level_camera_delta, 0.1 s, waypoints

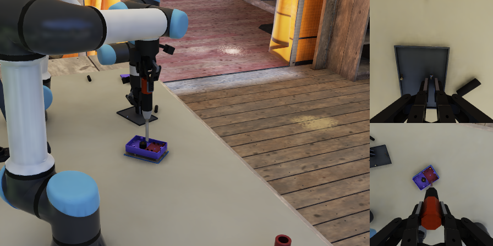R -96 593 1440, 1 100 0, 56 0 -83, 32. L -146 845 1782, 2 100 -2, 69 0 72, 10. Camera 876, 2 45 89, 100 -4 0

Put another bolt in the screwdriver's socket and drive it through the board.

R500499500500500500490 L500498500500500500499
